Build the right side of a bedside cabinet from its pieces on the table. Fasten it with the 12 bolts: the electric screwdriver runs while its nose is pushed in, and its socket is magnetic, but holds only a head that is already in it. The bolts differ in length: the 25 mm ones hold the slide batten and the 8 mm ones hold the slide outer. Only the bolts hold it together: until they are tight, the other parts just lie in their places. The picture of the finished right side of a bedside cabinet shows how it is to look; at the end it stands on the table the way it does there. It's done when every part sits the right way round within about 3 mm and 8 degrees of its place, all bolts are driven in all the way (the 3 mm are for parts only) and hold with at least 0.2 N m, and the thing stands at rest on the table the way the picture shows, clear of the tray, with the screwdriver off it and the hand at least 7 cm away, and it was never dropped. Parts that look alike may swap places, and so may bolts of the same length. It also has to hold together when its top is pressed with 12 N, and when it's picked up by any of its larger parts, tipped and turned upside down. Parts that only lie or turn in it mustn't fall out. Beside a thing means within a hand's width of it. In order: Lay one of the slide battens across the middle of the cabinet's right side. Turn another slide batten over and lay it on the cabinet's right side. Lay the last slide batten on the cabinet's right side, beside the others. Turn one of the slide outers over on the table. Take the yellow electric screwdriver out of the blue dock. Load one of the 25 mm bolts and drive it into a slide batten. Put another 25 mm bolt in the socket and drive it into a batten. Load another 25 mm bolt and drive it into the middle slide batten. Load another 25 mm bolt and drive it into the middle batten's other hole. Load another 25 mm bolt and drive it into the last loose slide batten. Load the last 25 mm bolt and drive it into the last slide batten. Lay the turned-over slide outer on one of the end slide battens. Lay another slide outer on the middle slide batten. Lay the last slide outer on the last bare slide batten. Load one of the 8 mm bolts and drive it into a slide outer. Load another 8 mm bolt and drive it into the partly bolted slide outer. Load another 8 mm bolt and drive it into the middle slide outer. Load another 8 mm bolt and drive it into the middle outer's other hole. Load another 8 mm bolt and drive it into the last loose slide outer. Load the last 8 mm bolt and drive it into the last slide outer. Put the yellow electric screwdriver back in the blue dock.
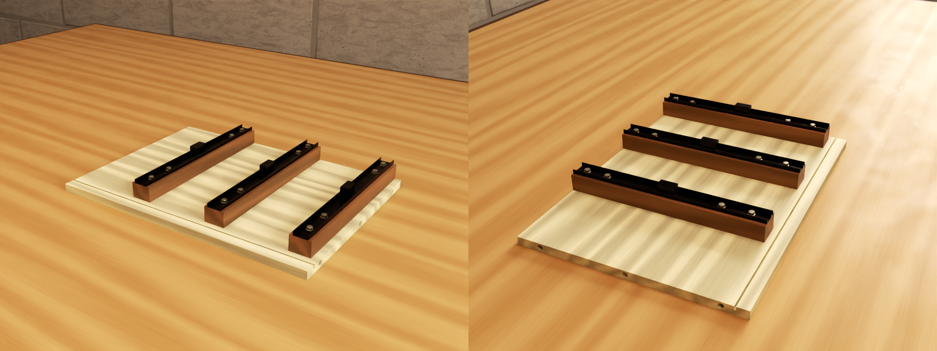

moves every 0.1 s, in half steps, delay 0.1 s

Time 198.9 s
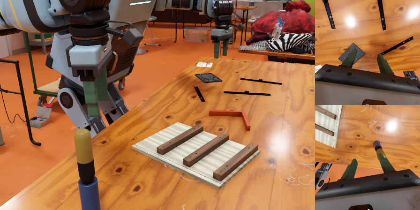C522 R465558390501600505492505400062e405517435 L570583606500600500430500428059e549525680

R482496464495498501500
R492498479496498500500
hold
R499500497
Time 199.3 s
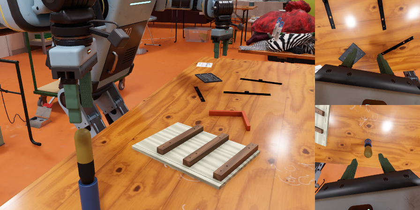C522 R460557381500600500493500400062e406516434 L570583606500600500430500428059e549525680

hold
hold
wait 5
R500504500500500500492
R499514502
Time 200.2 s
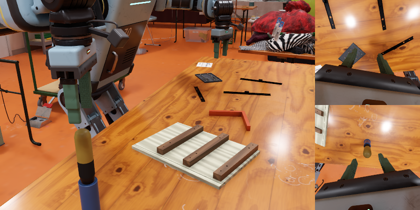C522 R460558381500600500493500400062e406516434 L570583606500600500430500428059e549525680

R498528503
R498544503
R496554502
R497558501
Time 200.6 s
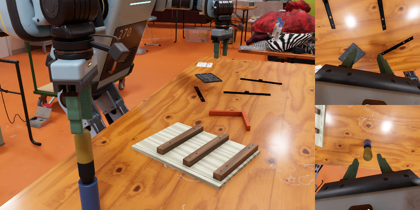C522 R459565381499600500493500400054e405517435 L570583606500600500430500428059e549525680

R500556500
R500556500
R500554500
R500550500
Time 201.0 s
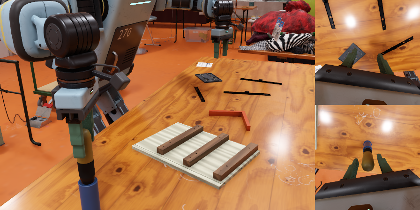C522 R459577381499600500493500400054e404519435 L570583606500600500430500428059e549525680

R498542499
R498530499
R500520500
R502514501
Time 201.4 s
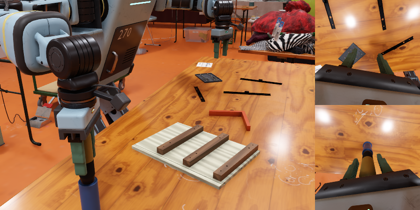C522 R459585381499600500493500400054e405519435 L570583606500600500430500428059e549525680

R500512500
R500506500
hold
R500504500500500500460
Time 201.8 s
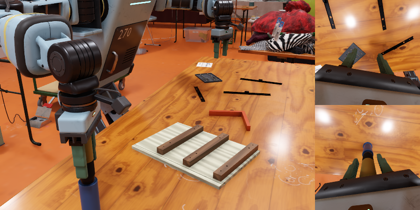C522 R459587381500600500493500400054e405520435 L570583606500600500430500428059e549525680

R498504499500500500460
R498504499499500502460
R498504499501500503462
R499504502502500501500
